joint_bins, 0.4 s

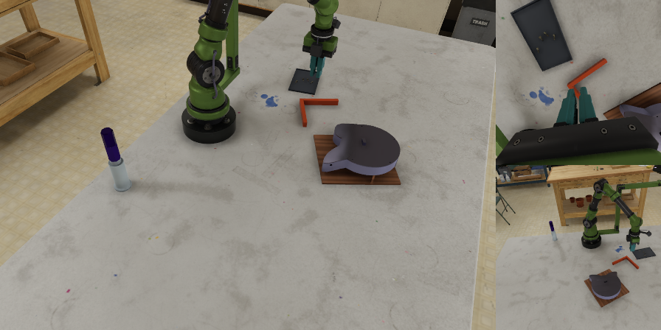R joints -54 15 -6 113 -15 61 119, 247 271 123, 0 0 -100, 100 1 0, 10. Camera 542 -841 811, -31 64 -70, 90 44 1

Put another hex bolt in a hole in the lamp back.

129 137 183 119 109 128 217 28
